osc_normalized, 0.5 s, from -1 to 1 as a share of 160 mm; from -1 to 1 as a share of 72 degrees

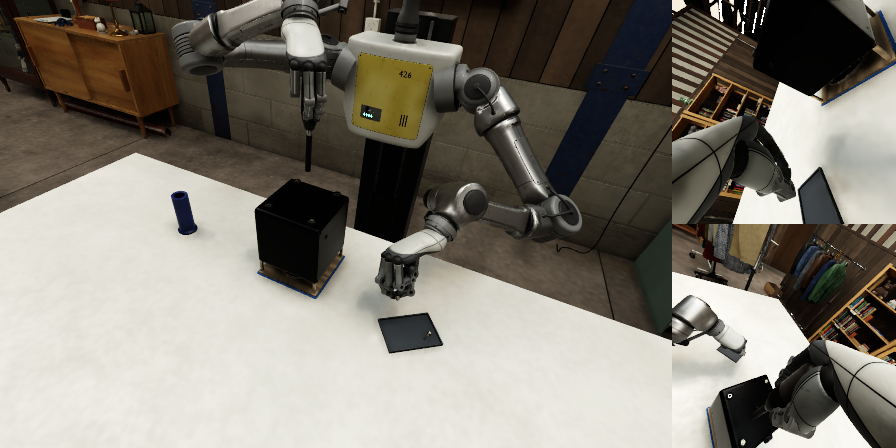R 554 -27 369, 0 -1 -100, 81 58 -1, 27, tips 15 27 134, 26 70 135, 7 70 136, -12 47 60. L 652 230 76, 48 16 -86, -63 74 -21, 0, tips 19 -45 122, 19 -58 123, 7 -48 70, -11 -45 62. Base. Camera 1117 276 599, -73 -30 -62, -43 90 7

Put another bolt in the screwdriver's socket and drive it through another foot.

[0.188, 0.586, 0.009, -0.003, 0.001, 0.309, 0.77, 0.000, 0.000, 0.000, 0.000, 0.000, 0.000, 0.000, 0.000, 0.000, 0.000, 0.000, 0.000, -0.050, -0.066, 0.023, 0.074, -0.155, -0.225, 1.00, 0.000, 0.000, 0.000, 0.000, 0.000, 0.000, 0.000, 0.000, 0.000, 0.000, 0.000, 0.000, 0.000, 0.000, 0.000]
